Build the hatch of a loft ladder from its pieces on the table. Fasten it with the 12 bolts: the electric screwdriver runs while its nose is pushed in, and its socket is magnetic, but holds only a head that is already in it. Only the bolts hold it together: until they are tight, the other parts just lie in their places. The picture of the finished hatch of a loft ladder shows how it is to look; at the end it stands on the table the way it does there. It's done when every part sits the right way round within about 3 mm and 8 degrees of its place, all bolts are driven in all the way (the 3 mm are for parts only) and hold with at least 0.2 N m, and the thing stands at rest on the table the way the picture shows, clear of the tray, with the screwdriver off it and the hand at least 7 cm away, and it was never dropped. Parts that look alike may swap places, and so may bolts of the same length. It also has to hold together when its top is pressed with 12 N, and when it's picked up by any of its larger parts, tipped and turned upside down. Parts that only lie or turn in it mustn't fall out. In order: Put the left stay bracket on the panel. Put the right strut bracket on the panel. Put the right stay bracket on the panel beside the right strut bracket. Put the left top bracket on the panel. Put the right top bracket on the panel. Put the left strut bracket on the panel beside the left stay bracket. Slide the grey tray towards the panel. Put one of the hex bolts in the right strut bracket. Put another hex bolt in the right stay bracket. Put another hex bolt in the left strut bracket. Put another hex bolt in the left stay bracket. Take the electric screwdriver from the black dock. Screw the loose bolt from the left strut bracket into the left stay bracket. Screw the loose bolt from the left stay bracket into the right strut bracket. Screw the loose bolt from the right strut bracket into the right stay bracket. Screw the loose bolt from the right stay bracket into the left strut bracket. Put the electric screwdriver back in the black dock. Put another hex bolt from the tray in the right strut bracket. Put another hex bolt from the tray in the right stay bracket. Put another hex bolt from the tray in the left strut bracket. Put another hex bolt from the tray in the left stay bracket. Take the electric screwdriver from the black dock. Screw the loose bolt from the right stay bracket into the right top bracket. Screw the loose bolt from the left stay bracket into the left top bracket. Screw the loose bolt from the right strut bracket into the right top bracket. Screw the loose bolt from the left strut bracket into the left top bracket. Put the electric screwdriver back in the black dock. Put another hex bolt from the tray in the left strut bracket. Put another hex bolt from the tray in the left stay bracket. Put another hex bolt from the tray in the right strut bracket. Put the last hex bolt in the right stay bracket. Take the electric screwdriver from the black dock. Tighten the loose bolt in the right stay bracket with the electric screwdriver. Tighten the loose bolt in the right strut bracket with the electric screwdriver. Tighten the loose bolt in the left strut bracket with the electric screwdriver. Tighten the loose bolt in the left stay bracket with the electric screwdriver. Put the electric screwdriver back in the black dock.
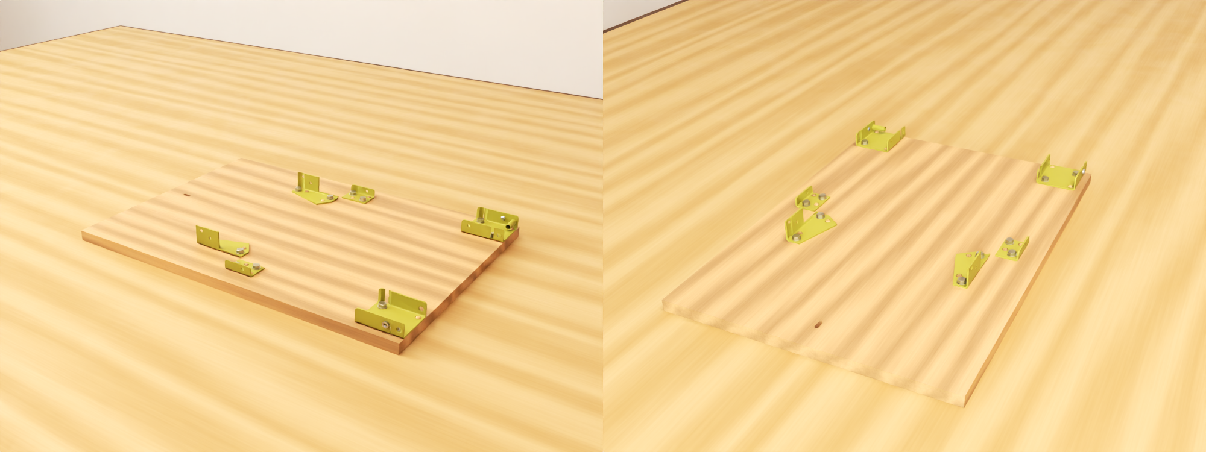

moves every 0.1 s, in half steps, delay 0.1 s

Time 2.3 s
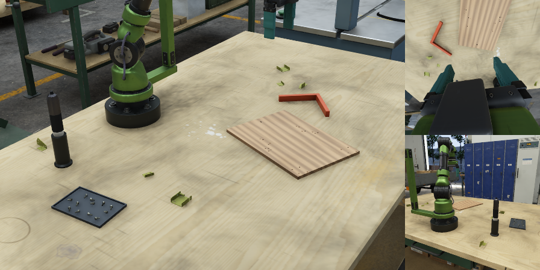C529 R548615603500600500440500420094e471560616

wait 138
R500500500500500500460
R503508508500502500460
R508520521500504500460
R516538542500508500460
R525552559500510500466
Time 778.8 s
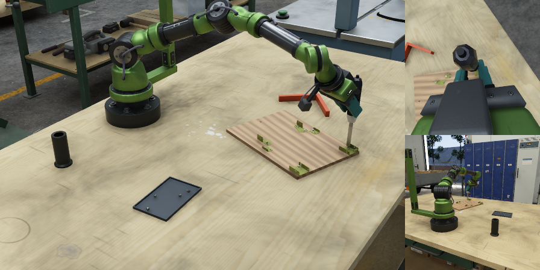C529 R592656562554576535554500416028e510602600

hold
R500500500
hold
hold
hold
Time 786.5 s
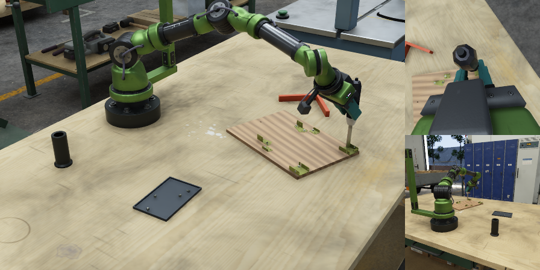C529 R592657563555576535554500416028e510602600

hold
hold
R500506500
R500504500
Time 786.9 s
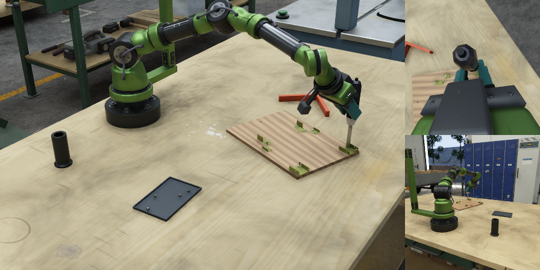C529 R592657563555576535554500416028e510602600

R500502500
R500500500
R500500500
R500498500
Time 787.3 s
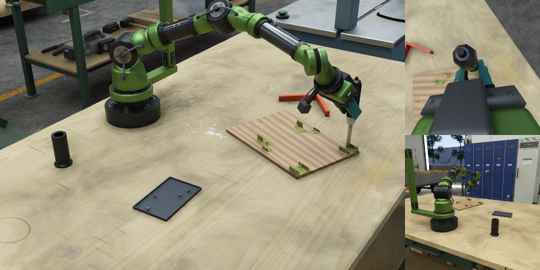C529 R592657563555576535554500416028e510602600

hold
hold
hold
hold
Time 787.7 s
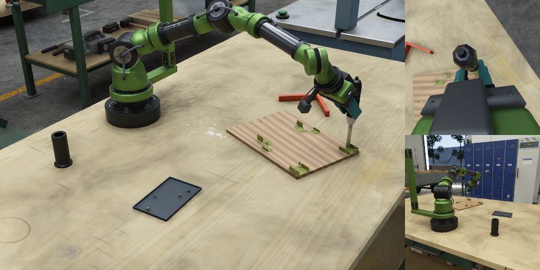C529 R592657563554576535554500416028e510602600

hold
hold
hold
hold
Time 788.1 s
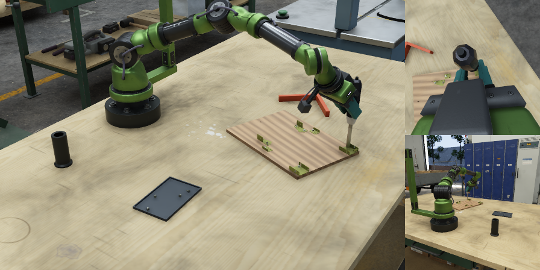C529 R592657563554576535554500416028e510602600

hold
hold
hold
hold
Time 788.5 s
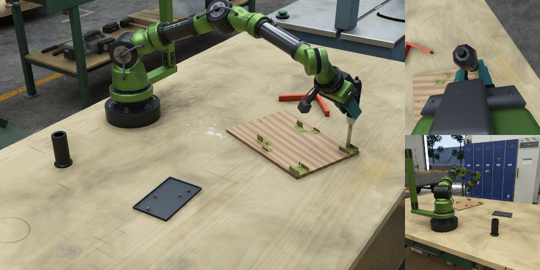C529 R592657563554576535554500416028e510602600

hold
hold
hold
hold
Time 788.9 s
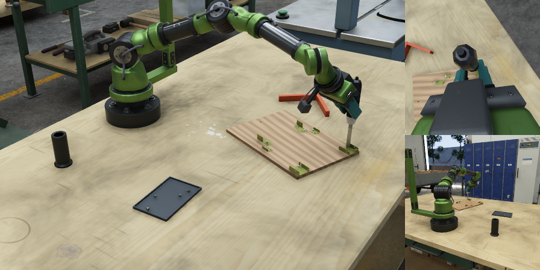C529 R592657563554576535554500416028e510602600

hold
hold
hold
hold
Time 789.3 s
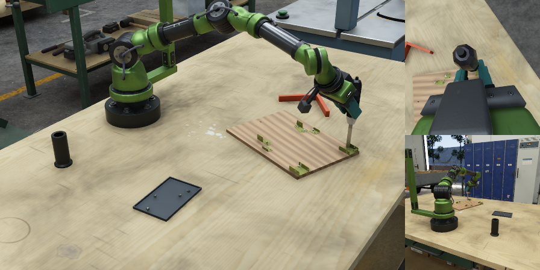C529 R592657563554576535554500416028e510602600

hold
hold
hold
hold
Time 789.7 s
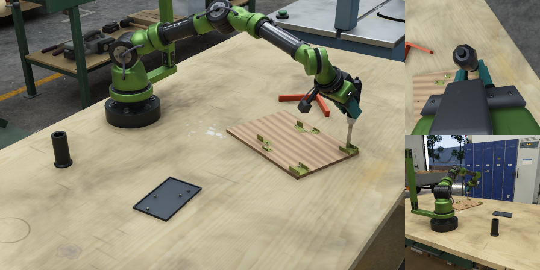C529 R592657563554576535554500416028e510602600

hold
hold
hold
hold
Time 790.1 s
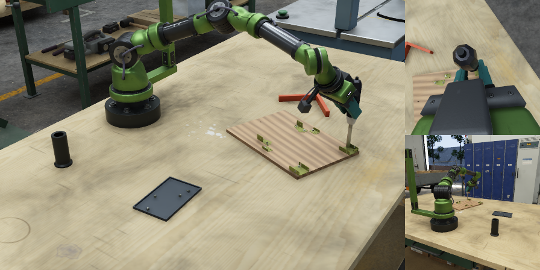C529 R592657563554576535554500416028e510602600

hold
hold
hold
hold
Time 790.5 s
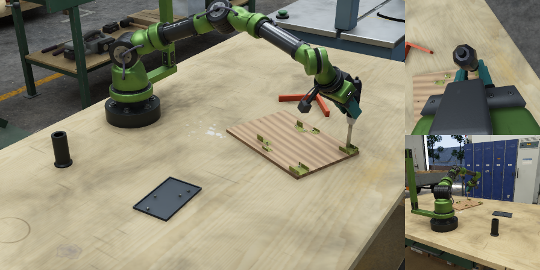C529 R592657563554576535554500416028e510602600

hold
hold
hold
hold
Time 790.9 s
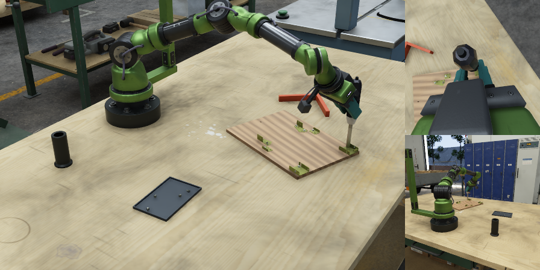C529 R592657563554576535554500416028e510602600

hold
hold
hold
hold
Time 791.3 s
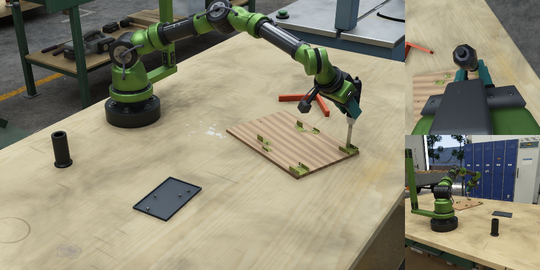C529 R592657563554576535554500416028e510602600

hold
hold
hold
hold
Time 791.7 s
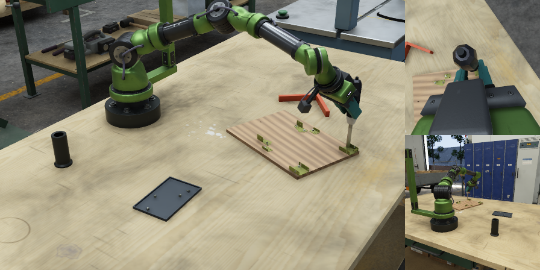C529 R592657563554576535554500416028e510602600

hold
hold
hold
hold
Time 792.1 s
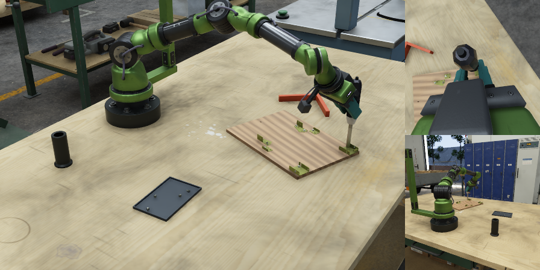C529 R592657563554576535554500416028e510602600

hold
hold
hold
hold
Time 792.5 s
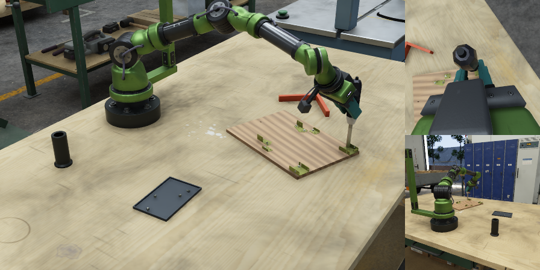C529 R592657563554576535554500416028e510602600

hold
hold
hold
hold
hold
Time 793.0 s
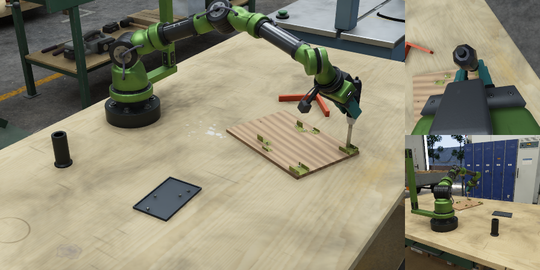C529 R592657563554576535554500416028e510602600

hold
hold
hold
hold
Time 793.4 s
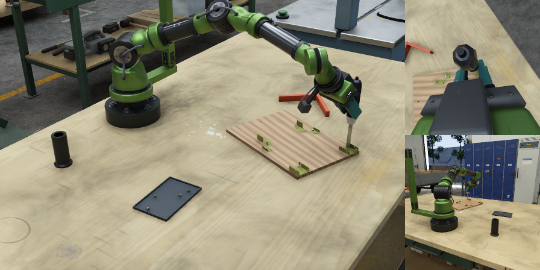C529 R592657563554576535554500416028e510602600

hold
hold
hold
hold
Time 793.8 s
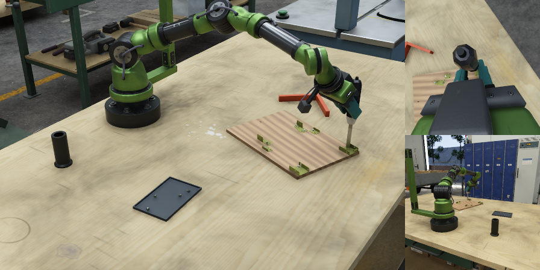C529 R592657563554576535554500416028e510602600

hold
hold
hold
hold
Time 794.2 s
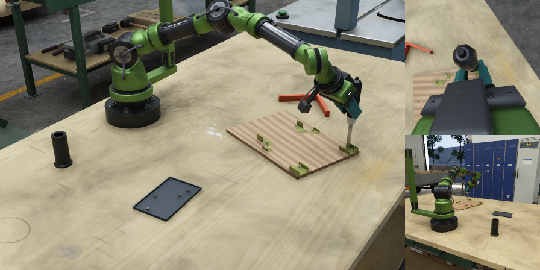C529 R592657563554576535554500416028e510602600

hold
hold
hold
hold
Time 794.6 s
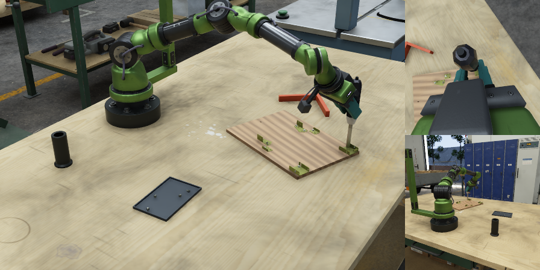C529 R592657563554576535554500416028e510602600

hold
R497498497503500497500
R491500495507500490500
R484502491509500484500
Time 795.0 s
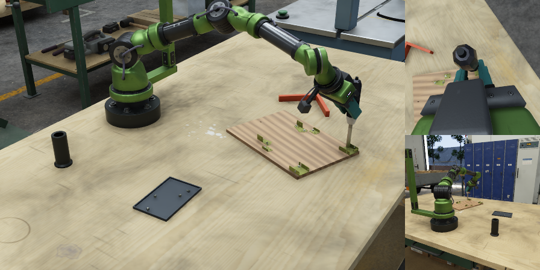C529 R592657562555576536554500416028e510602600

R480502489512500478500e493490490
R478504485516500474500
R477506484518500475500
R477508487518500475500
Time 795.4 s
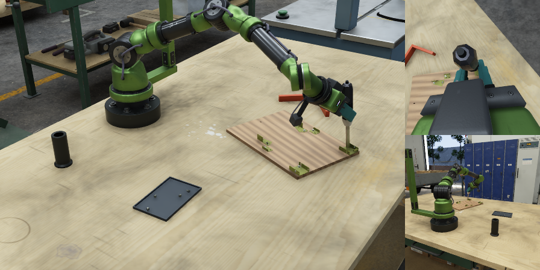C529 R588657560566562542554500416028e508600597

R478508488515500475500
R484508491512500481500
R490504496507500490500
R496500499
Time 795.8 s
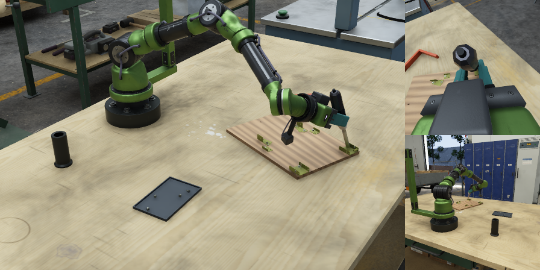C529 R583659557576544548554500416028e505600590

hold
R499494499
R499488499
R501482499497500506500
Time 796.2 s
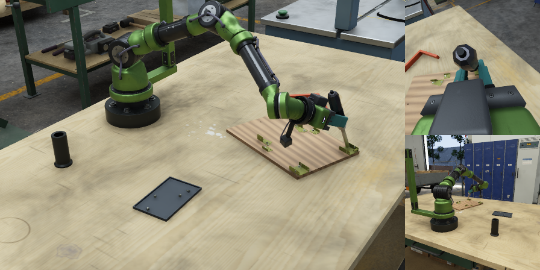C529 R583659557576542549554500416028e505600590

R506480503493500510500
R503480503492498512500
R490486502493490507500
R472492504495480506500
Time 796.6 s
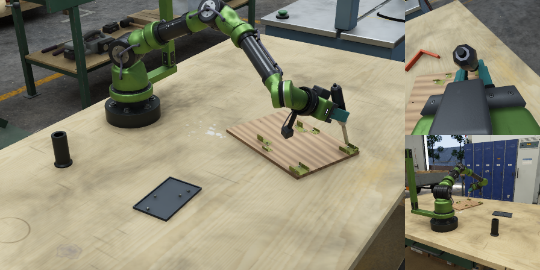C529 R583655557573549547554500416028e505598592

R456490508492468506500
R444488513488458507500
R434488518483454506500e488490489
R429492521480452506500
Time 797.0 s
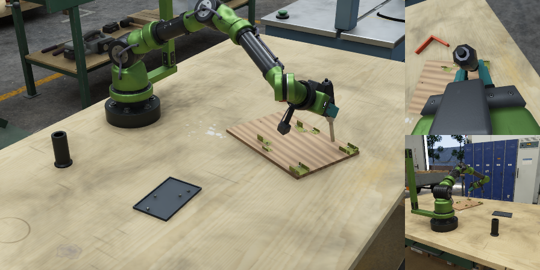C529 R574653559558557558572498430028e502597588

R427496525479452505500e474466495
R426496526477452504500e459448491
R420498529475452501500e439434486
R416500531473452499500e422428484
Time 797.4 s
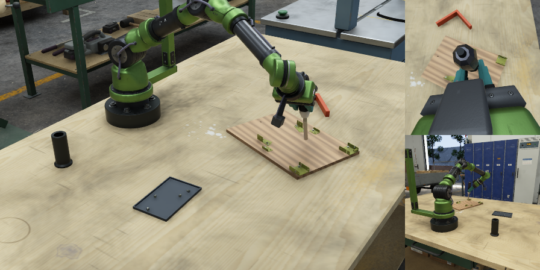C529 R559652564534568564591492460028e497589588

R412502535473452497500e413430487
R415504535474456495500e416438493
R429504529477462495500e428452498
R448502520483472495500e446470499
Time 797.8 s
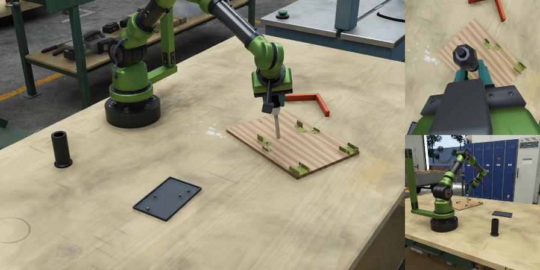C529 R540653571515581557599485496028e479574586

R471500511491486497500
R487500505497494500500
R499500501500498500500
hold
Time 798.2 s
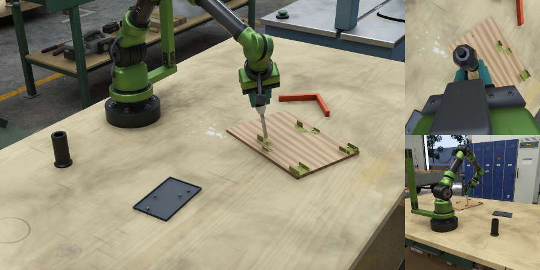C529 R533653574509585552598483510028e472570586

R500498500
hold
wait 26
R500500500e496502493
R501502499
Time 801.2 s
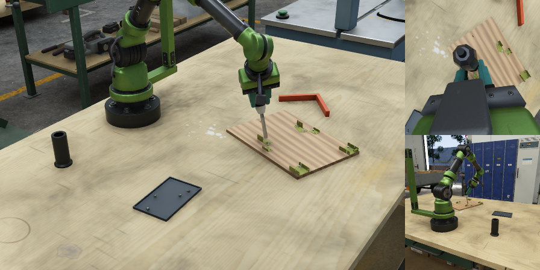C529 R533653574509585552598483510028e472570586

R503506497
R503508497e497506486
R503508497
R503506497e495506487
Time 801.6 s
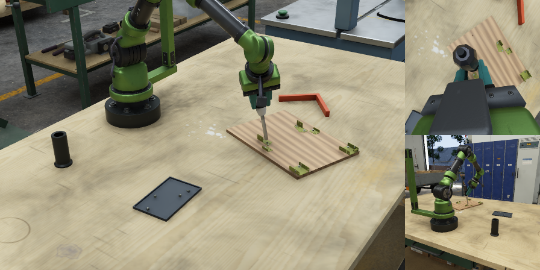C529 R533655574509585552598483510028e471571584

R503504500
R501502499e495504490
R500502500
R499502499e493504490
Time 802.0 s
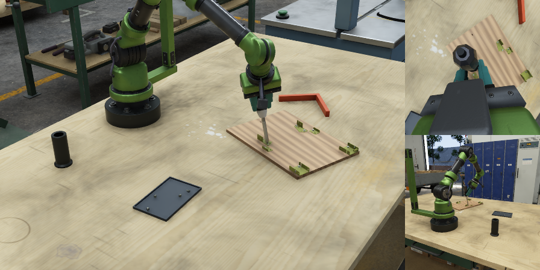C529 R534656573509585552598483510028e470572581

hold
R499500501e493502490
hold
R499500501
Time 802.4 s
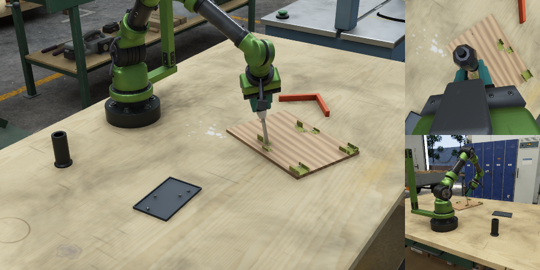C529 R534657573509585552598483510028e469572580

hold
R497500500
hold
R499500501
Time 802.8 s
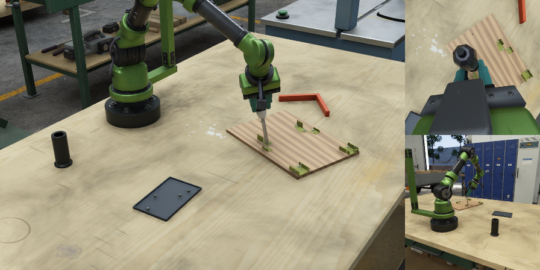C529 R533657573510585552598482510028e469572580

hold
hold
hold
hold
